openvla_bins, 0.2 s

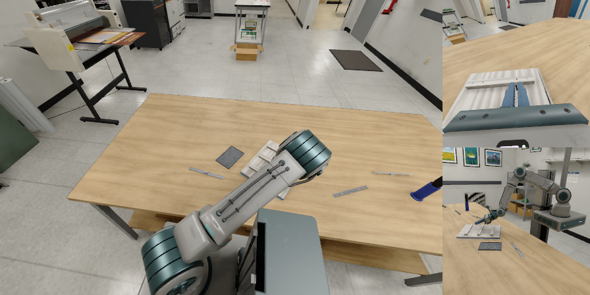R 356 61 938, 58 -21 79, 77 47 -44, 6. Base. Head -80 47. Camera 787, 0 -68 -73

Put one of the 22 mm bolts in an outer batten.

130 126 129 128 128 128 0 128 128 128 128 128
